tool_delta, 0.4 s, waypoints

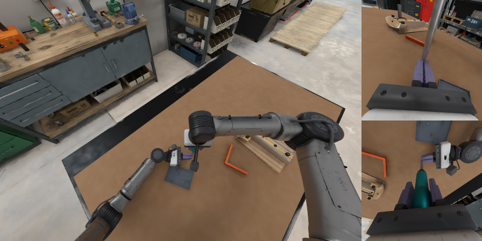R 61 489 165, 0 100 2, -100 0 0, 34. L 48 686 164, 99 13 0, 0 0 -100, 2. Base. Head 0 60. Camera 760, 0 87 50, 100 0 0

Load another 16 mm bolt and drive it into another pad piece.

R499501498500500500466 L501500500500500500499 B500500500
